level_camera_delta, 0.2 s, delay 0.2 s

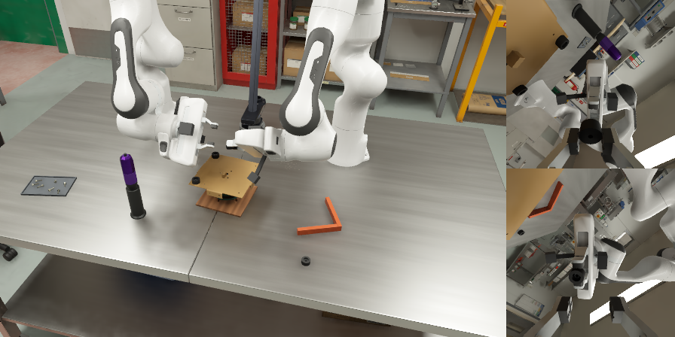R -116 653 1014, 97 0 -24, 17 -71 68, 42. L -52 666 982, -96 16 23, -27 -70 -66, 23. Camera 1653, 0 61 80, 100 -1 0

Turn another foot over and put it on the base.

R500500500 L481487520504501517477
